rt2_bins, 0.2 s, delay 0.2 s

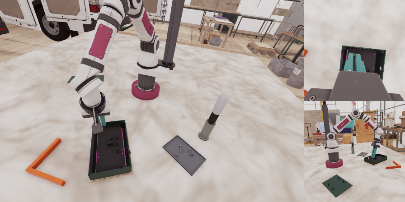R 373 -79 836, -30 -13 -94, -48 88 3, 6. Camera 697 155 1258, -78 -12 -62, -23 97 10

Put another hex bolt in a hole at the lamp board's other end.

0 127 127 122 128 128 128 255
